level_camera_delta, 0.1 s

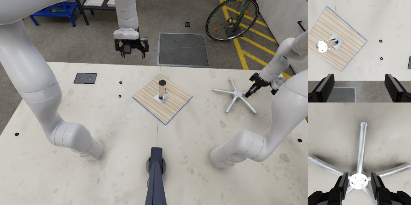R 569 704 485, 0 100 0, -78 0 -63, 42. L -98 475 540, 0 100 0, -100 0 6, 85. Camera 1570, 0 86 51, 100 0 0

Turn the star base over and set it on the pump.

R502515497500509500497
